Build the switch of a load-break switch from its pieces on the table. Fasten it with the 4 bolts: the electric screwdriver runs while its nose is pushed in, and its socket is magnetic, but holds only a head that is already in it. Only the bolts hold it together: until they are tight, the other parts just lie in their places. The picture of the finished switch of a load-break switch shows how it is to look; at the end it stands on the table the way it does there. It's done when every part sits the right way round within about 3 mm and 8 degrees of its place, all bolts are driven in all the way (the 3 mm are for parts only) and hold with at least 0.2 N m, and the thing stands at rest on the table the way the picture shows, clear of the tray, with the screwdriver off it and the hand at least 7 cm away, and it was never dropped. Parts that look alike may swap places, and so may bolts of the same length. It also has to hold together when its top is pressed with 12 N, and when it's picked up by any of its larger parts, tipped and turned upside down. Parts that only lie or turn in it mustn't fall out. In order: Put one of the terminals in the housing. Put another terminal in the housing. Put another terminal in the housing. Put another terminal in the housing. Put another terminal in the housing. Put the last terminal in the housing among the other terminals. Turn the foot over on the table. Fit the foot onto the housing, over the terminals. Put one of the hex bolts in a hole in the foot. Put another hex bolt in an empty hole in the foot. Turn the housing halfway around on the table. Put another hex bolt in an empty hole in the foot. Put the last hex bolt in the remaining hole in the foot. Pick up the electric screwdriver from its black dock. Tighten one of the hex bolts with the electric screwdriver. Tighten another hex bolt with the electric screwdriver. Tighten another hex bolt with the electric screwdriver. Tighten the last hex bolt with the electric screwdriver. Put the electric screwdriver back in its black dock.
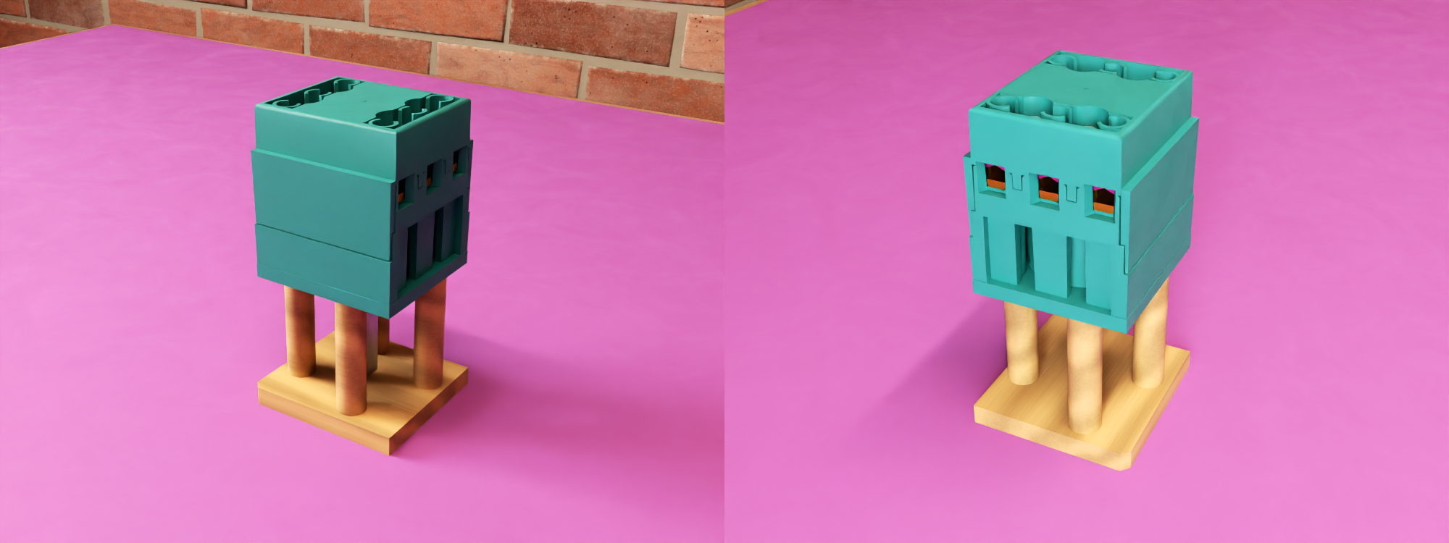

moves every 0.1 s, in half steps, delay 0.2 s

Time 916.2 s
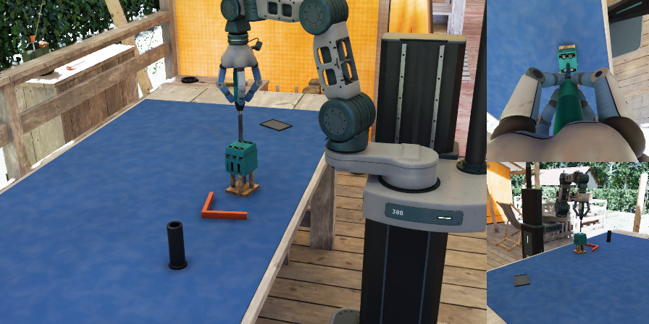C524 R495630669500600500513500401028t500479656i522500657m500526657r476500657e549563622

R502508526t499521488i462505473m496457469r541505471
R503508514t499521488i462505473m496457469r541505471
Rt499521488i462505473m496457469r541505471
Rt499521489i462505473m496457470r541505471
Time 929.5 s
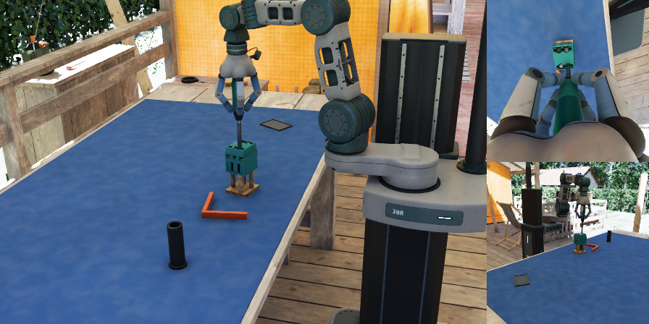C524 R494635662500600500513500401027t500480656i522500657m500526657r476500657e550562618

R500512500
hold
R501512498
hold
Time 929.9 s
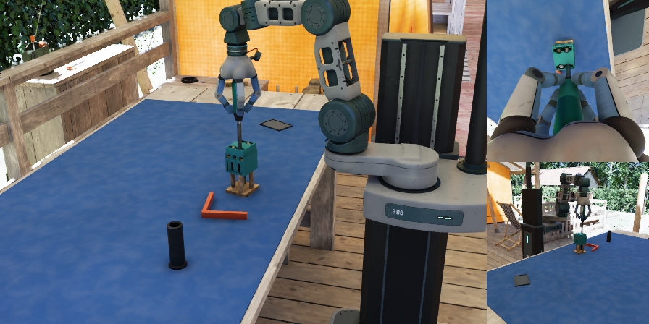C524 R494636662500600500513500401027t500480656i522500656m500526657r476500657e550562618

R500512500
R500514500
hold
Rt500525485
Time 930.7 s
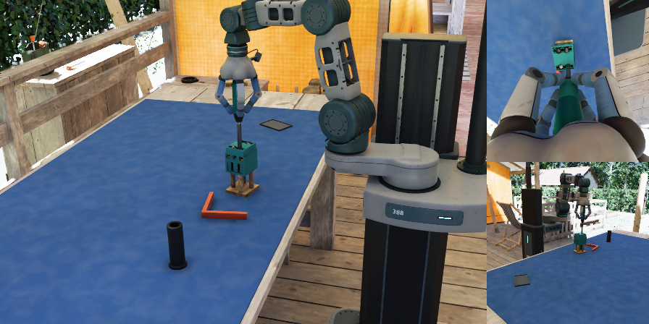C524 R494637662499600500513500401027t500480656i522500656m500526657r476500657e550562618

hold
R500514500
hold
hold
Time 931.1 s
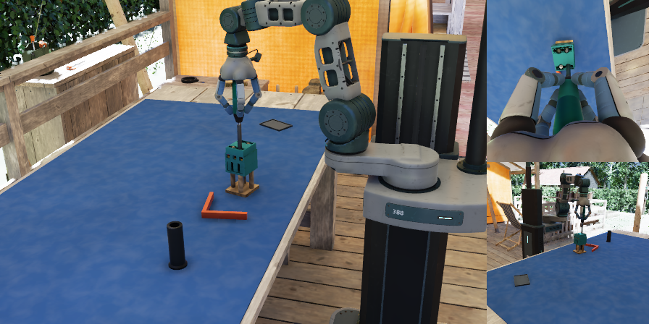C524 R494637662500600500513500401027t500480656i522500656m500526657r476500657e550562618

R500514500
hold
hold
hold
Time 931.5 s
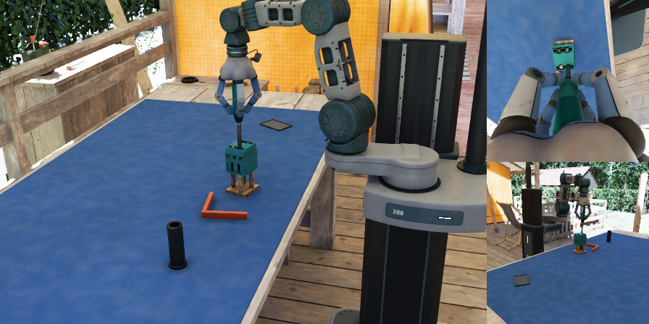C524 R494637662500600500513500401027t500480656i522500656m500526657r476500657e550562618

R501516498
hold
hold
hold
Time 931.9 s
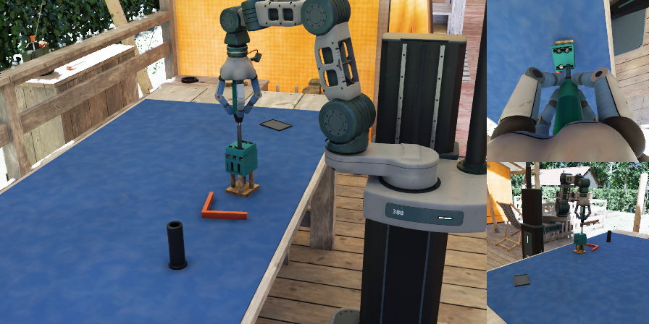C524 R494637662499600500513500401027t500480656i522500656m500526657r476500657e550562618

hold
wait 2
R498510499
R501500498
R501490498
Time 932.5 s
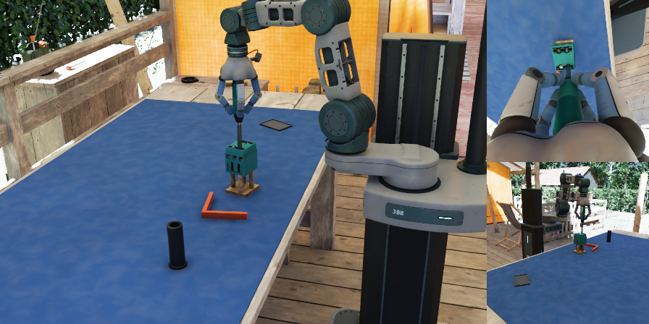C524 R494637662499600500513500401027t500480656i522500656m500526657r476500657e550562618

R501482498
R500478500
R499468502
R502472504
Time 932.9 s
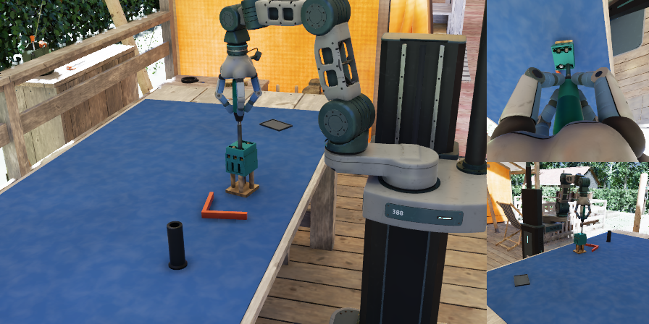C524 R494636662500600500513500401027t500480656i522500657m500527657r476500657e550562618

R507482512
R517490526
R528496541
R532500546
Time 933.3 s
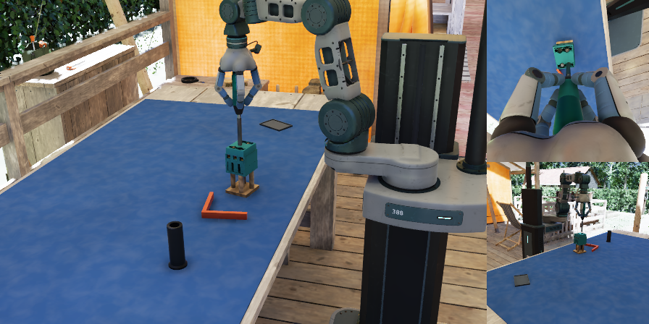C524 R494630663500600500513500401027t500480656i522500657m500527657r476500657e550562618

R524506536
R514506519
hold
R502500501
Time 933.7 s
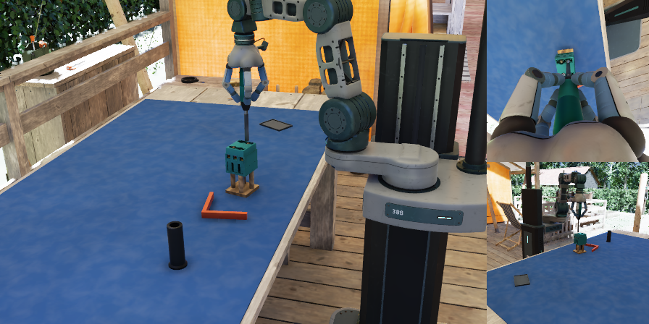C524 R500631671500600500512500401027t500480656i522500657m500527657r476500657e552562622

hold
R500498500
hold
hold
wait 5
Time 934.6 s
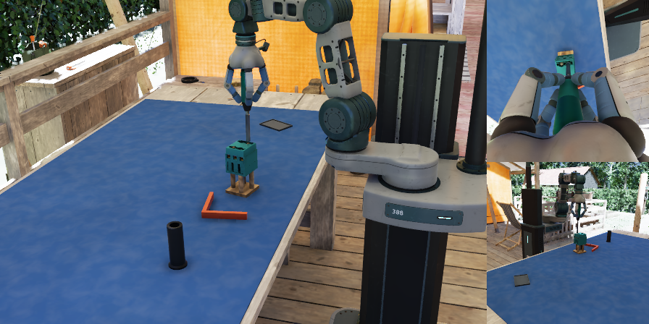C524 R500631672500600500513500401027t500480656i522500657m500527657r476500657e552562622

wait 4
R500506500
R500512500
R501510498
hold
R500504500
R500506500
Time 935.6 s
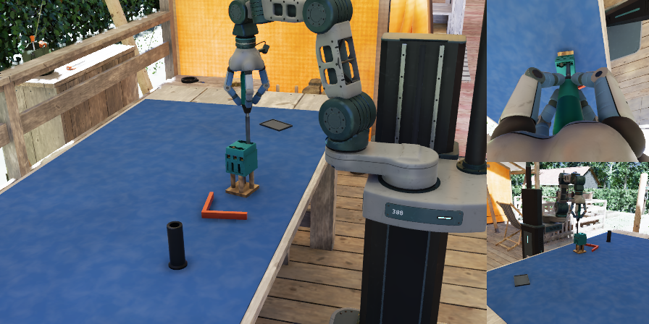C524 R500633672500600500513500401027t500480656i522500657m500527657r476500657e552562622

R500506500
R500506500
R500502500
R502504501
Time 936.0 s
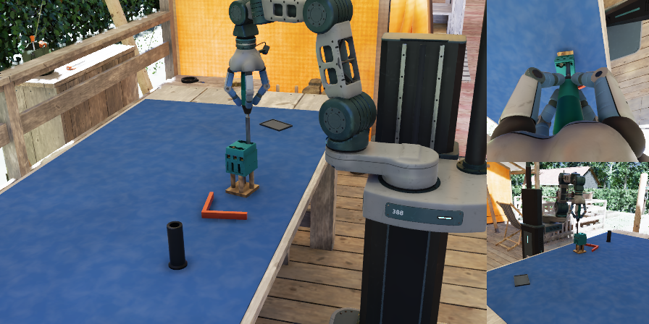C524 R500634672500600500513500401027t500480656i522500657m500527657r476500657e552562622

hold
R500506500
R500506500
R500506500
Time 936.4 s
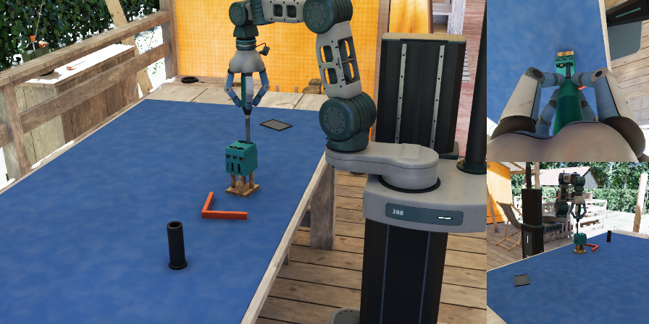C524 R500634672500600500513500401027t500480656i522500656m500527657r476500657e552562622

hold
hold
hold
hold
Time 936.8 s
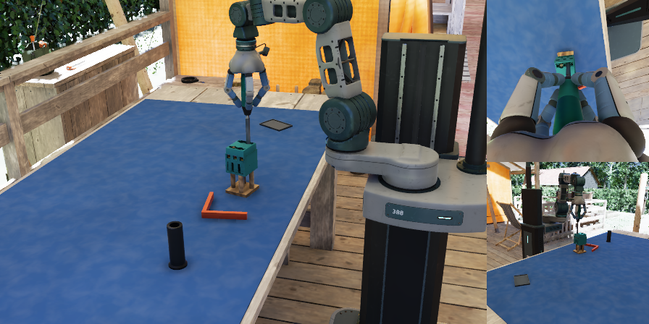C524 R500635672500600500513500401027t500480656i522500656m500527657r476500657e552562622

hold
hold
R501508498
R500510500
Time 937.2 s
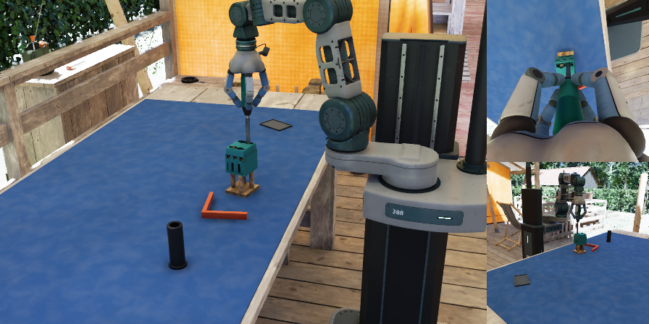C524 R500635672500600500513500401027t500480656i522500656m500527657r476500657e552562622

R500510500
R500512500
hold
R500512500
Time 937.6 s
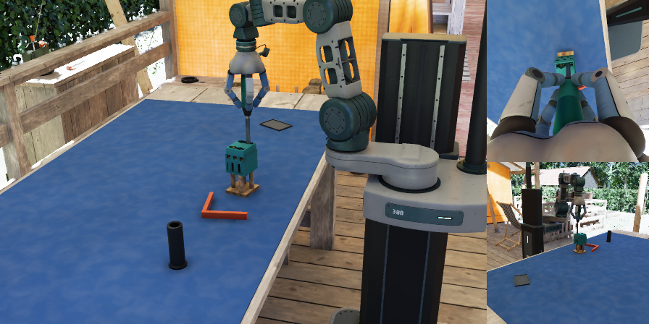C524 R500635672500600500513500401027t500480656i522500656m500527657r476500657e552562622

R500512500
R500512500
R500514500
hold
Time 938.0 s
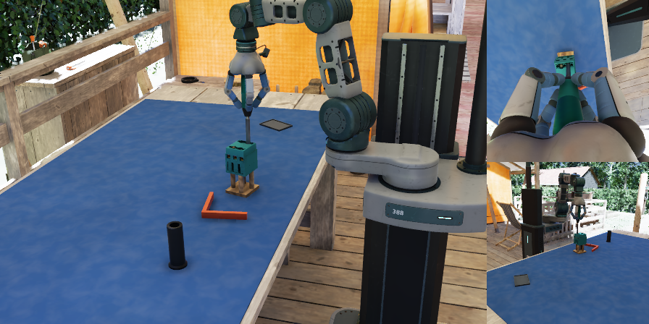C524 R500636672500600500513500401027t500480656i522500656m500527657r476500657e552562622

hold
hold
R500514500
hold
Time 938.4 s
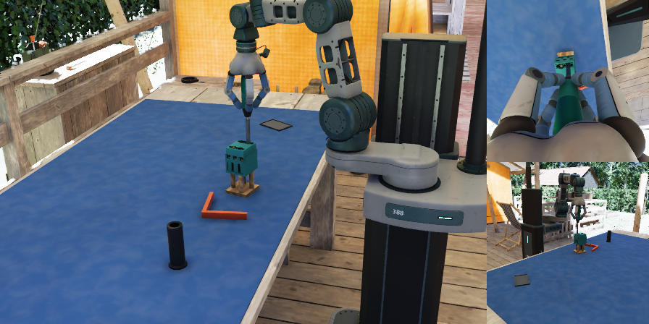C524 R500636672499600500513500401027t500480656i522500656m500527657r476500657e552562622

hold
hold
R500514500
hold
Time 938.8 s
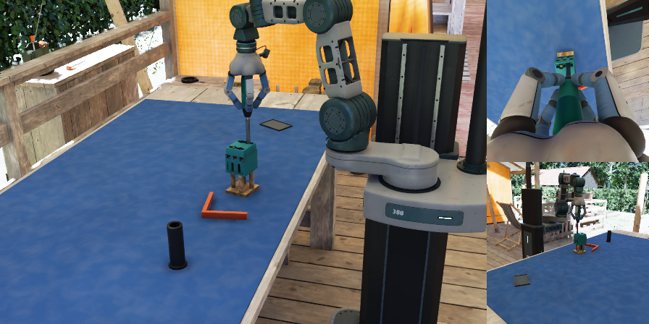C524 R500636672499600500513500401027t500480656i522500656m500527657r476500657e552562623

hold
hold
R500514500
hold
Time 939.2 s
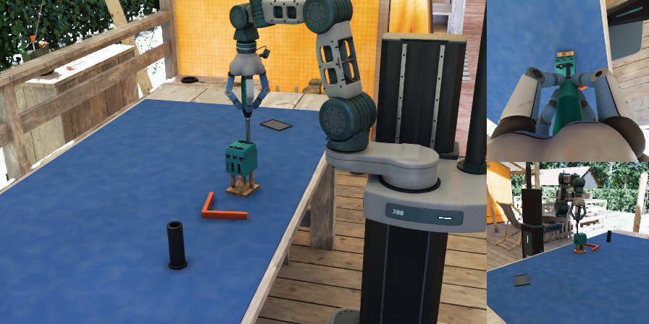C524 R500637672499600500513500401027t500480656i522500656m500527657r476500657e552562623

hold
hold
hold
hold
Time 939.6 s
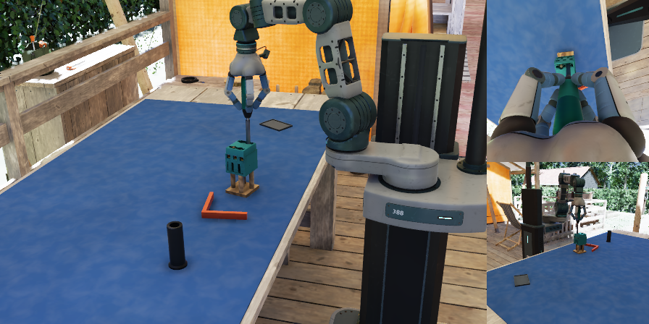C524 R500637672499600500513500401027t500480656i522500656m500527657r476500657e552562623

hold
hold
hold
R501510498
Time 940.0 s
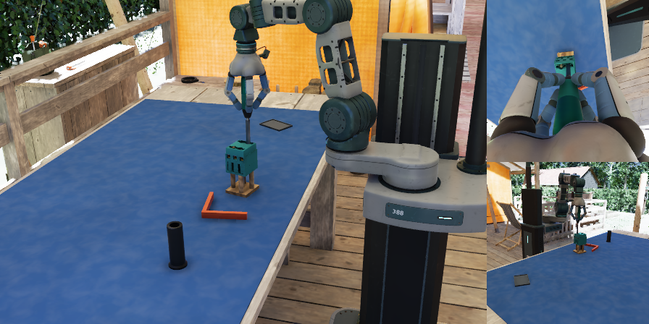C524 R500637672499600500513500401027t500480656i522500656m500527657r476500657e551562623

R501502498
R498490499
R498482499
R498480499m500458472
R498470499
R499470497
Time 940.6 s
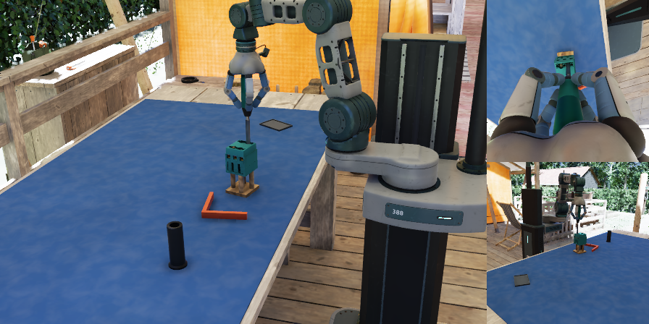C524 R500635672500600500513500401027t500480656i522500657m500527657r476500657e552562622

R490480491
R475488480
R461492469
R455494463
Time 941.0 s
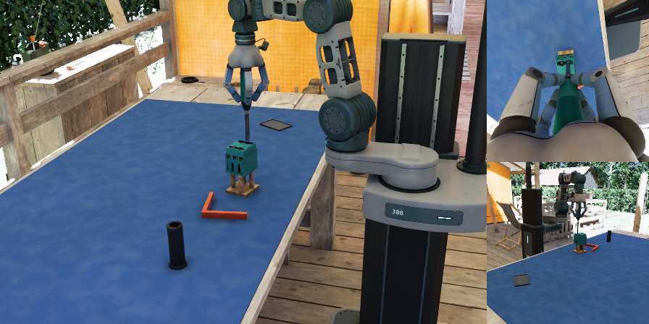C524 R499630672500600500512500401027t500480656i522500656m500527657r476500657e552562622

R464502471
R475508483
R489506495
hold
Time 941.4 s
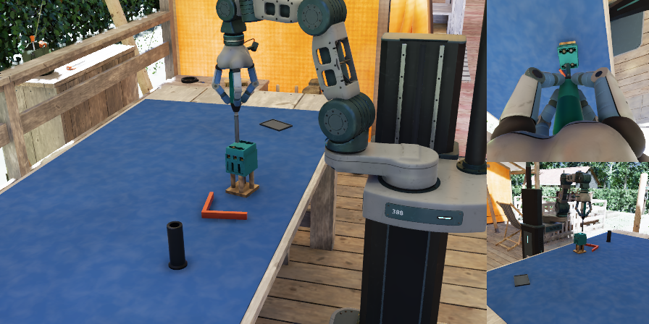C524 R491630665500600500513500401027t500480656i522500656m500527657r476500657e548563620

R500498500
R500498500
hold
hold
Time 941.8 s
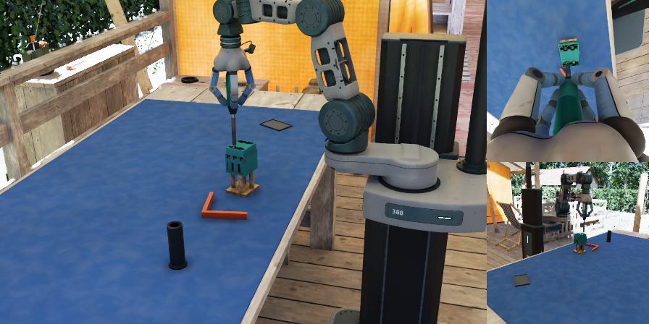C524 R489631664500600500513500401027t500480656i522500656m500527657r476500657e547563620

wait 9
R500502500
R498512503
R498516503
hold
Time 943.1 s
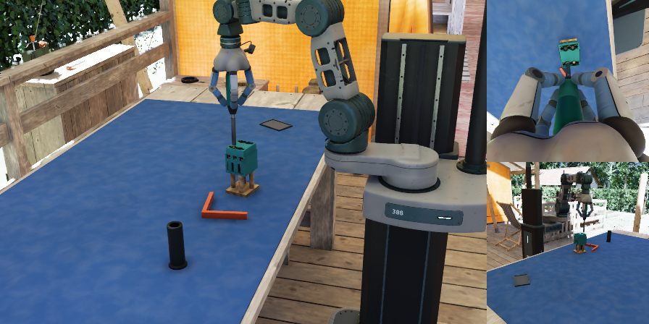C524 R489631664500600500513500401027t500480656i522500656m500527657r476500657e547563621

hold
R502500501
R500504500
R500504500
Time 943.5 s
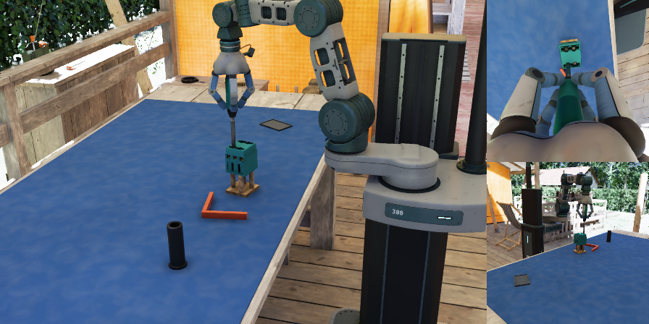C524 R489634665500600500513500401027t500480656i522500656m500527657r476500657e546564621

R500504500
R500504500
R500506500
R500508500
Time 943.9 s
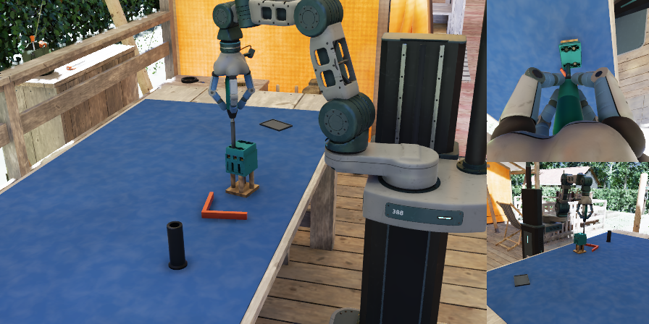C524 R489634665500600500513500401027t500480656i522500656m500527657r476500657e546564621

hold
R500506500
R500506500
hold
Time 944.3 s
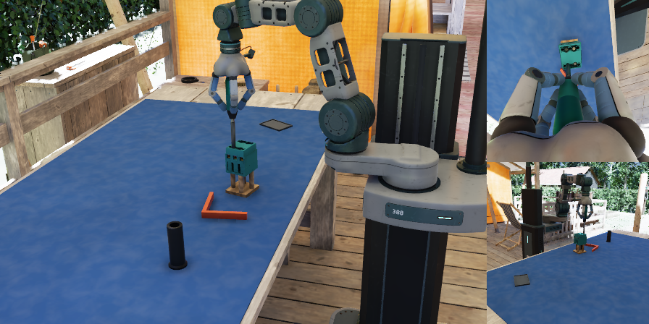C524 R489635665500600500513500401027t500480656i522500656m500527657r476500657e546564621

hold
hold
hold
hold
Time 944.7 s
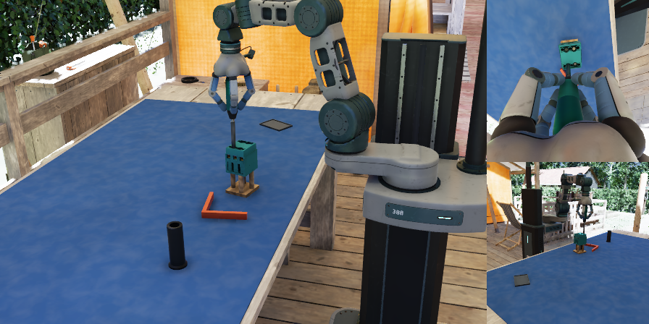C524 R489635665500600500513500401027t500480656i522500656m500527657r476500657e546564621

R500508500
R500510500
R500512500
R500512500
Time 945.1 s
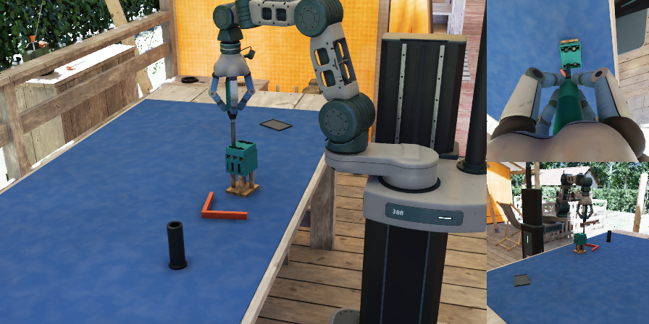C524 R489635665500600500513500401027t500480656i522500656m500527657r476500657e546564621

hold
R500512500
hold
R501514498
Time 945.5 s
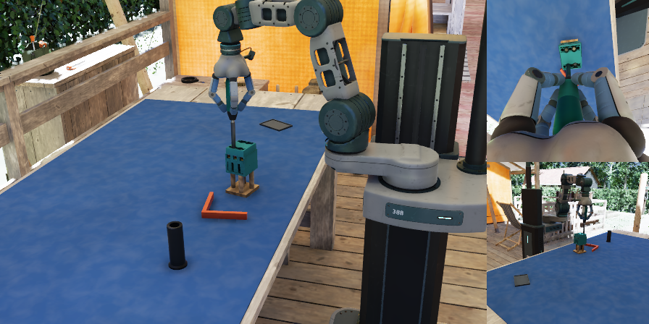C524 R489636665500600500513500401027t500480656i522500656m500527657r476500657e546564621

hold
R500514500
hold
R498514499
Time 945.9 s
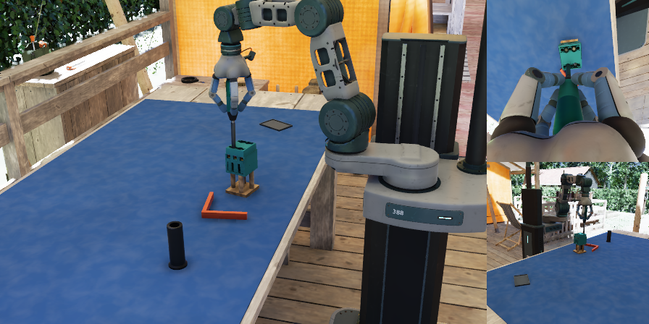C524 R489636665499600500513500401027t500480656i522500656m500527657r476500657e546564621

hold
R500514500
R500514500
R500514500
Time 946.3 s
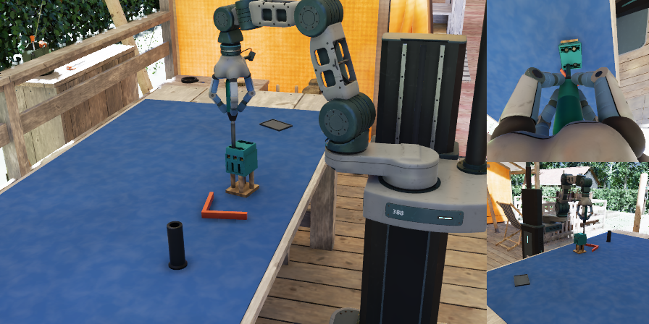C524 R489636665499600500513500401027t500480656i522500656m500527657r476500657e546564621

hold
R500514500
hold
R500514500
